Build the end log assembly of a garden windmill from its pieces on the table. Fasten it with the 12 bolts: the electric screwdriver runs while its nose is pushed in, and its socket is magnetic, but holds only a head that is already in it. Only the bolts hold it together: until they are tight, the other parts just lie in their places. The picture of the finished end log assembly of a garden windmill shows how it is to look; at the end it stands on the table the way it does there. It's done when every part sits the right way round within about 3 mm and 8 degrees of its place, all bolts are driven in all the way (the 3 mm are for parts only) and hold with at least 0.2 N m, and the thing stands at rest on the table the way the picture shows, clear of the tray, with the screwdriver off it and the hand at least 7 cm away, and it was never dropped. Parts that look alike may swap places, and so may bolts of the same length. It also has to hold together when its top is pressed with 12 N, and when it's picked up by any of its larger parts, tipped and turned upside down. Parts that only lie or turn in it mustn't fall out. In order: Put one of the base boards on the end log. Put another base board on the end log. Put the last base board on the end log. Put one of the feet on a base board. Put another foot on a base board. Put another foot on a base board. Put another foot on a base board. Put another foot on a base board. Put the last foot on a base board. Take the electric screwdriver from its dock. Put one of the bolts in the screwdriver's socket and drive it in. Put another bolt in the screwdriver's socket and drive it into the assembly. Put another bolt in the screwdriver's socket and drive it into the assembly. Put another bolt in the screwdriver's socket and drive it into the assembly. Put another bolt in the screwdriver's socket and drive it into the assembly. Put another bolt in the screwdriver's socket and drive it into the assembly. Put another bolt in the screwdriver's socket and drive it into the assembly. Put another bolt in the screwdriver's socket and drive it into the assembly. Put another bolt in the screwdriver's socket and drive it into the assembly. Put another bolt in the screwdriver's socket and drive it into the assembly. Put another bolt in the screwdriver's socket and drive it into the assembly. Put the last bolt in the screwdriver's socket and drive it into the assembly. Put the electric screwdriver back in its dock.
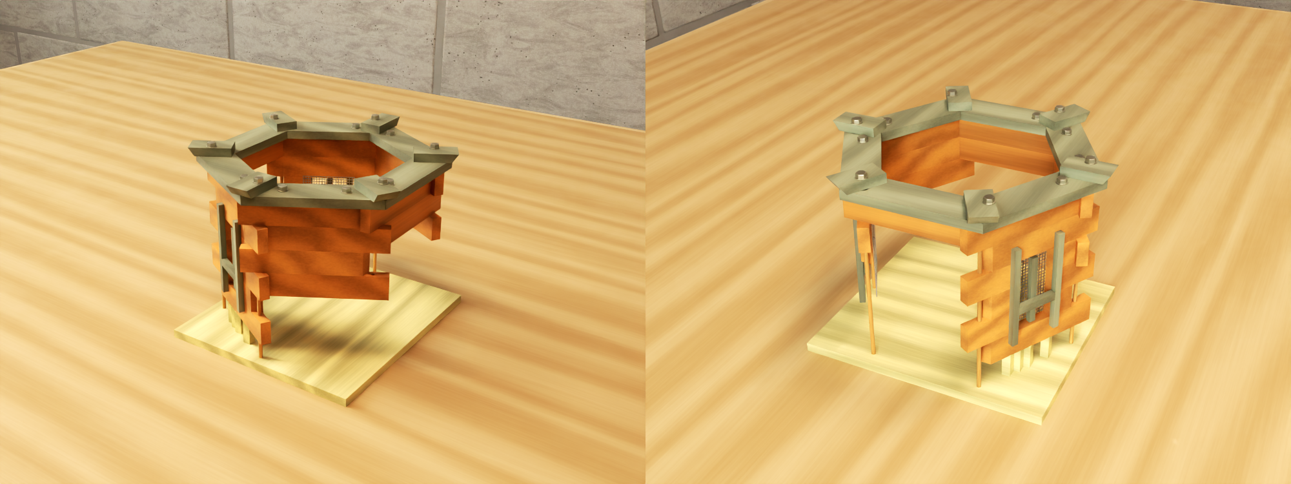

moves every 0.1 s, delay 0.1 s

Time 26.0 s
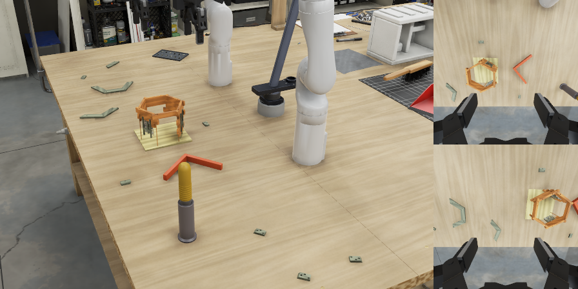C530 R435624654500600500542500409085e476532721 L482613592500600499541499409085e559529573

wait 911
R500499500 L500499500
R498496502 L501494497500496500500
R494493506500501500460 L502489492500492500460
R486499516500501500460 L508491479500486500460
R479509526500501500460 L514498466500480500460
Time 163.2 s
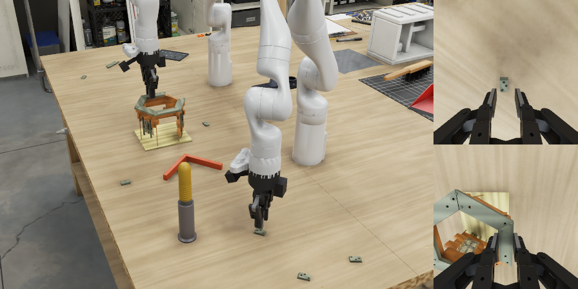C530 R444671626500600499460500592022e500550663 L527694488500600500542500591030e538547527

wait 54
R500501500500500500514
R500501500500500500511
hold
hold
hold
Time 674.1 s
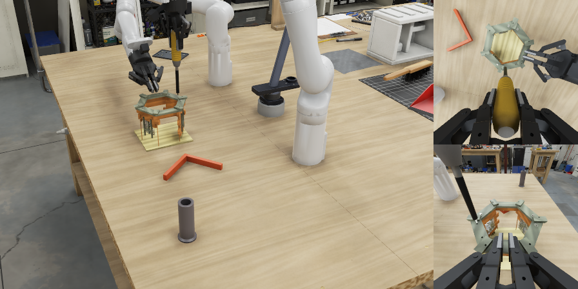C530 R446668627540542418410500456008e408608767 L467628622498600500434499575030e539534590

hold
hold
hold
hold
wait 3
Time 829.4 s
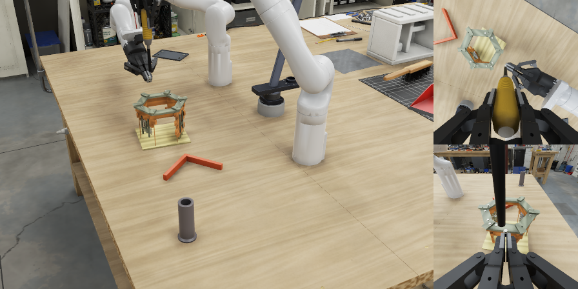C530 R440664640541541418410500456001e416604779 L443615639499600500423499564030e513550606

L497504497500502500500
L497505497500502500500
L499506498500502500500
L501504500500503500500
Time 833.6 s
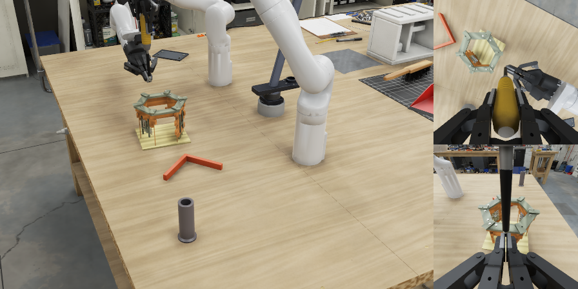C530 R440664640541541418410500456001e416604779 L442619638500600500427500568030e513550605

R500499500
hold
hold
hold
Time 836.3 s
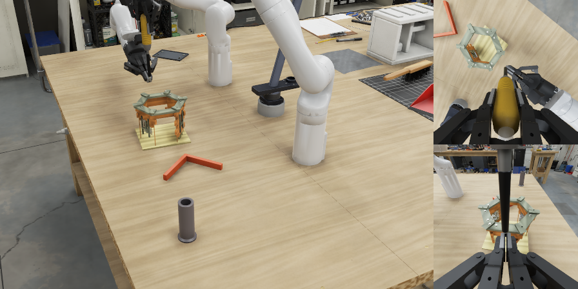C530 R440664640540541418410500456001e416603779 L442619638499600500417500556030e514550606

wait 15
L500500500500501500500
L500500500500507500500
L500501500500513500500
L500501500500516500500
L500501500500517500500
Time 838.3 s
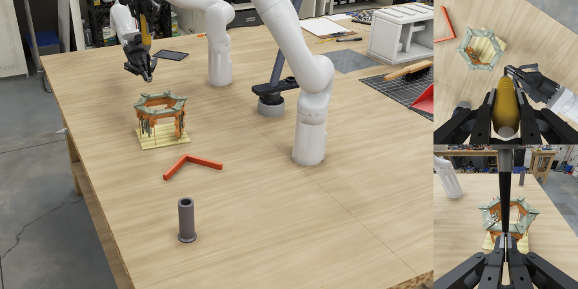C530 R440664640540541418410500456001e416603779 L442619638499600500423500564030e513550605

L500500500500517500500
L500500500500515500500
L500501500500509500500
hold
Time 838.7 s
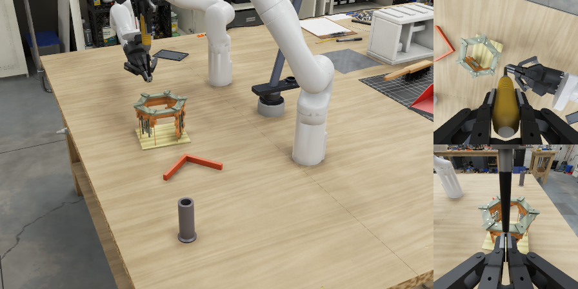C530 R440664640540541418410500456001e416603779 L442619638499600500441500581030e513550604

hold
hold
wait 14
L500500500500495500500e502501505
L500500500500485500500
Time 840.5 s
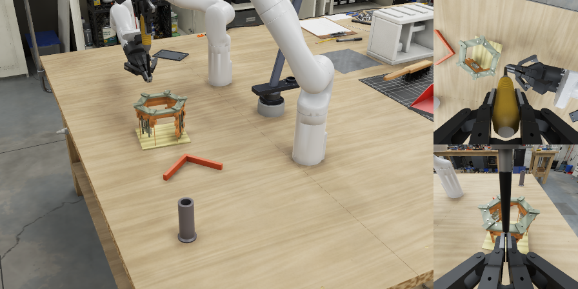C530 R440664640540541419410500456001e416603779 L442619638499600500443500582030e513550604

L500500500500476500500
L500501500500472500500
L499501500500472500500
L499501500500472500500
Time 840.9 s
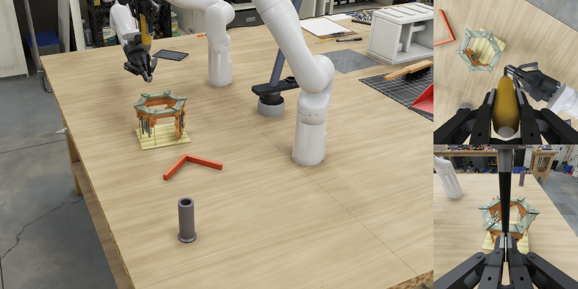C530 R440664640541541418410500456001e416603779 L442619638499600500424499565030e514550606

L500501500500472500500
L500500501500472500500
L499501500500472500500
L499501500500472500500
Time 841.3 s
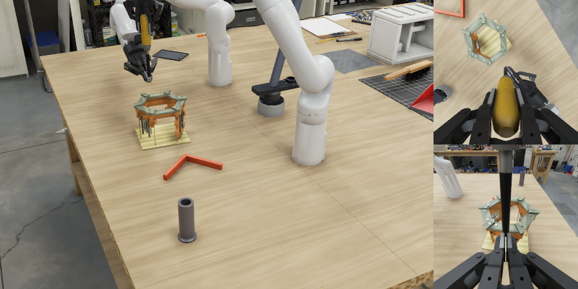C530 R440664640541541418410500456001e416604779 L442619638499600500403499524030e515550608

L500500500500472500500
L500499500500476500500
L500500500500487500500
hold
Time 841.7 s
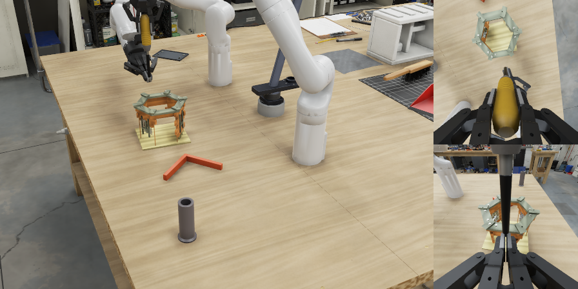C530 R440664640541541418410500456001e416603779 L442620638500600500401500484030e515551610

hold
hold
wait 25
R500500500500500500514
R500500500500500500503
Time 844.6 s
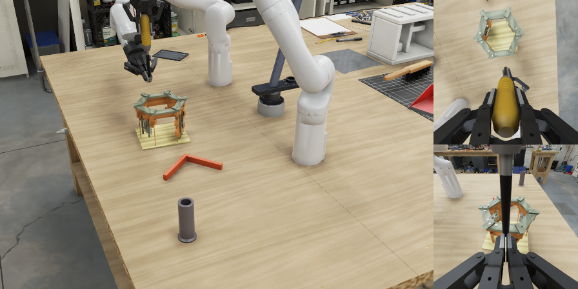C530 R440664640540541418410500456001e416603779 L442620638500600500402500481030e515551610

hold
R500502501
R500505501
R500507501 L502498496500506501500
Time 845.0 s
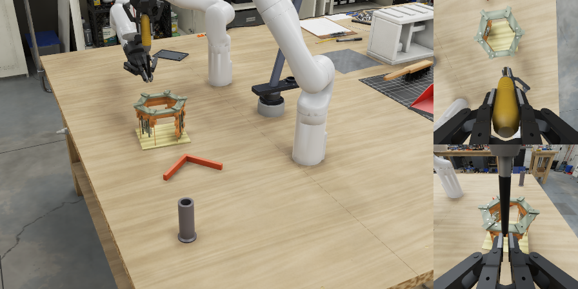C530 R440664640540541418410500456008e416603779 L442620638500600500402500481030e515551610

R500507500 L506498491500514501500
R500505500 L512498483500518500500
R501503500 L519498475500519500500
R503501499 L524498468500520500500
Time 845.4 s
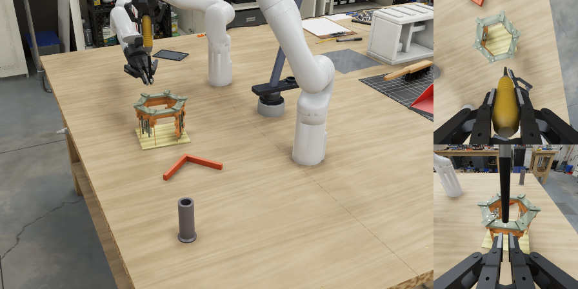C530 R440667641541541418410500456008e415606779 L444620634499600500400499498030e518548607

R507500496 L526499463500520500500
R514499490 L528500460500520500500
R520499486 L528497457500520500500
R525500483 L527498461500520500500
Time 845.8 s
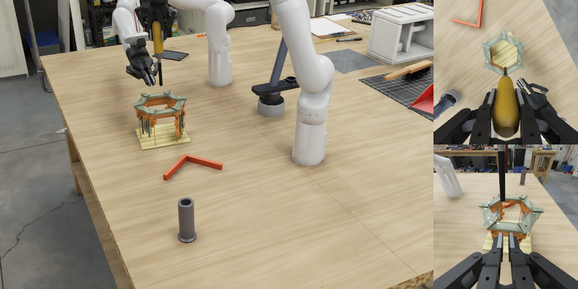C530 R443667639541541418410500455008e414606777 L455620619499600500404499527030e531538596

R527500481 L525502466499519500500
R529500481 L520505474499519500500
R527499482 L514507481500520500500
R523501485 L509508487500520500500
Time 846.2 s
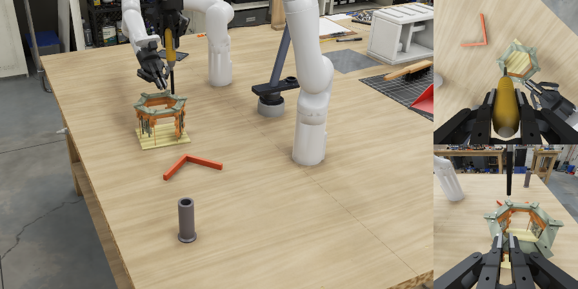C530 R454667631541541419411500455008e410604768 L465621604499600500416499554030e542533587

R517503488 L506505492500519500500
R510504493 L502501497500514500500
R505503498
R501502500
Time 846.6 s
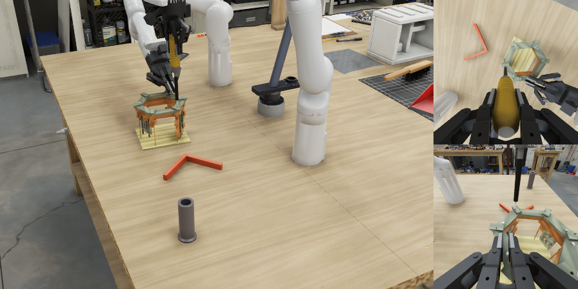C530 R462668625541541418410500455008e407604759 L468624600499600501433499574030e545532584

hold
hold
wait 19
L499499499
L498500499500500499500
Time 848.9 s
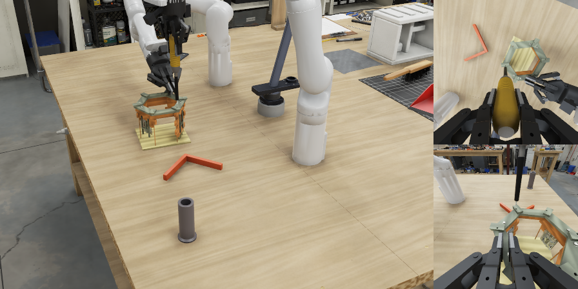C530 R462668625540541418410500456008e407604759 L468624600499600501434499575030e545532584

L498502499
L499504499
L499504500
L500505500
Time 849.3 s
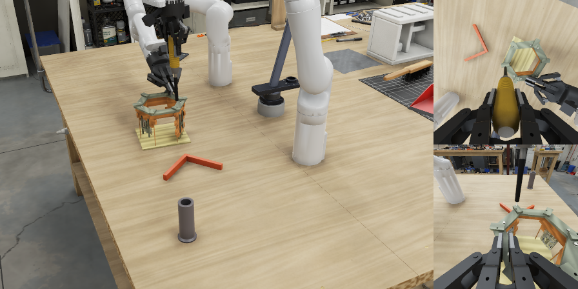C530 R462668625540541418410500456008e407604759 L467625600500600501434499575030e543532584

hold
hold
hold
hold
hold
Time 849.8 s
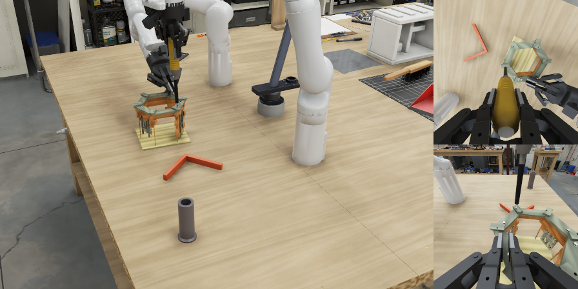C530 R462668625540541418410500456008e407604759 L467626600500600501434499575030e543532585

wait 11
L499500501499500499500
L498500502
hold
hold
